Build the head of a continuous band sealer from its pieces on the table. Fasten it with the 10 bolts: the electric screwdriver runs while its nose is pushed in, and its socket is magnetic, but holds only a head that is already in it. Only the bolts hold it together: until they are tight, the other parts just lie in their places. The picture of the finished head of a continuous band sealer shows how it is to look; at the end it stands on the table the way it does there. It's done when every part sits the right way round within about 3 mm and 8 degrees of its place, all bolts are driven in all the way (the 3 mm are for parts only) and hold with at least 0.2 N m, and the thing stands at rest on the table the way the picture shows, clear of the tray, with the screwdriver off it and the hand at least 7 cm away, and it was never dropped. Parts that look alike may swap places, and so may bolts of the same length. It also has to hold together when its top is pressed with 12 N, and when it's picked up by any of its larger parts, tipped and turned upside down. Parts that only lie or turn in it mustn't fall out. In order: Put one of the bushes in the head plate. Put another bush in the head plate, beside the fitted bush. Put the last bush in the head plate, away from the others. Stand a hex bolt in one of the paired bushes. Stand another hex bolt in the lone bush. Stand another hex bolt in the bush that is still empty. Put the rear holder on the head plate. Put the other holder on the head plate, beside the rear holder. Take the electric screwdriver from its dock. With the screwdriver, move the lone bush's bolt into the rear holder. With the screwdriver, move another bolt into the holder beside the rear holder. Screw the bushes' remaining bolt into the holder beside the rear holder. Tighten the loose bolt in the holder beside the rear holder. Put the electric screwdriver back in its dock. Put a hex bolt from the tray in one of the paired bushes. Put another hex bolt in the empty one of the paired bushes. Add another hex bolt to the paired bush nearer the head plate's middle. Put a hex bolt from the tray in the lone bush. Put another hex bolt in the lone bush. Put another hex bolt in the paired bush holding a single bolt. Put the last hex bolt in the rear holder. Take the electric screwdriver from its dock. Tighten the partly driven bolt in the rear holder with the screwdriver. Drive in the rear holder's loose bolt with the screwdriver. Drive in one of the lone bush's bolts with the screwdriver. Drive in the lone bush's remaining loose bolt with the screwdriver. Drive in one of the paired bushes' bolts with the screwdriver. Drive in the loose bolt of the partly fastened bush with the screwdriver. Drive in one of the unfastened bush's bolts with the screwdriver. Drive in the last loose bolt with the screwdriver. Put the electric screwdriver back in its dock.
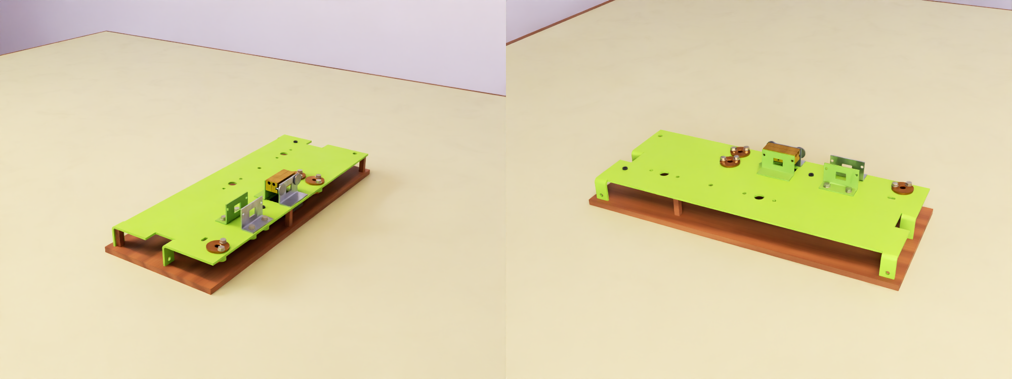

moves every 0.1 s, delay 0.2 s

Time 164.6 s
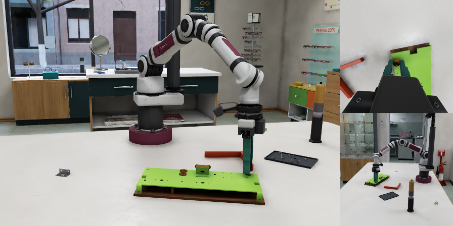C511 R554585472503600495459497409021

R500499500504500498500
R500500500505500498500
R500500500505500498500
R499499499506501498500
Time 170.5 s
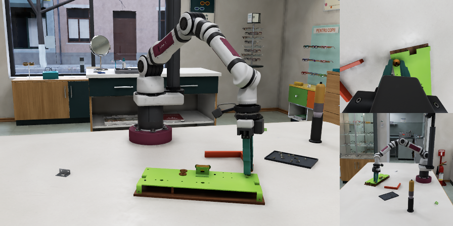C511 R555585471506600492458496409021

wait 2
R499504501
R498505501
hold
R499506501501500501515
R499506501501500501506
hold
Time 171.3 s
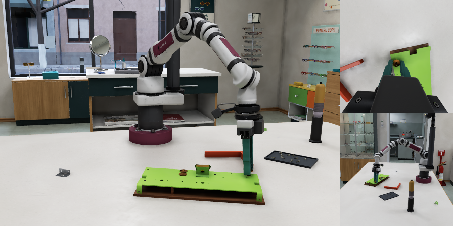C511 R554586472506600493459496409023

hold
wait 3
R500499500
R500497500
R500495500
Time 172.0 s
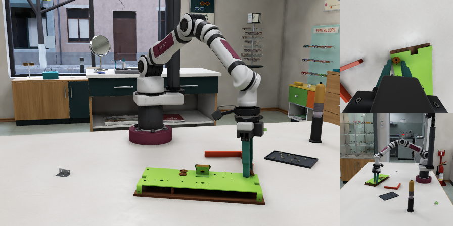C511 R554587472505600493459496409027

R500494501
R500492501
R499490501
R499491501
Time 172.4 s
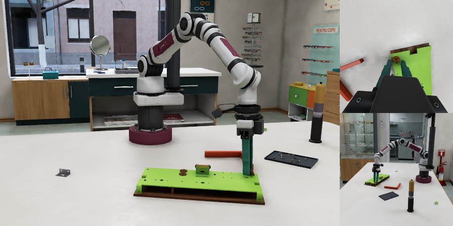C511 R554585472505600493458496409027

R499493501
R499495500
hold
R500499500
